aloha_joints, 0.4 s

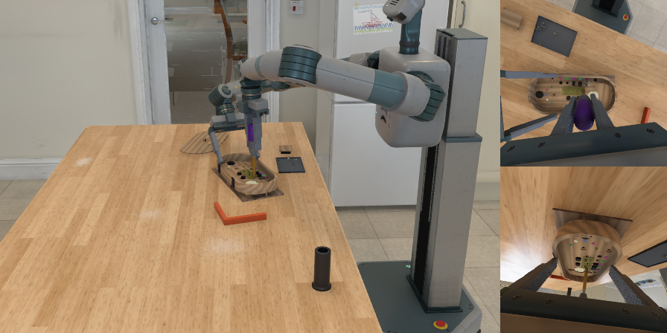R joints 77 33 -82 84 -60 68 113, 620 -32 828, -24 67 -70, -94 -34 0, 128. L joints 111 22 -109 102 -70 75 -76, 569 58 905, -4 -2 -100, -50 86 0, 34. Torso joints 585. Base. Camera 646 1947 1562, -3 -93 -36, -100 4 -1
[1.939, 0.385, -1.902, 1.776, -1.225, 1.316, -1.329, 0.27, 1.345, 0.574, -1.430, 1.470, -1.044, 1.195, 1.966, 1.00, 0.585, 0.000, 0.000, 0.000]

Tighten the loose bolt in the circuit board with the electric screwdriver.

[1.938, 0.389, -1.901, 1.779, -1.226, 1.313, -1.329, 0.19, 1.345, 0.573, -1.430, 1.469, -1.044, 1.195, 1.966, 1.00, 0.585, 0.000, 0.000, 0.000]
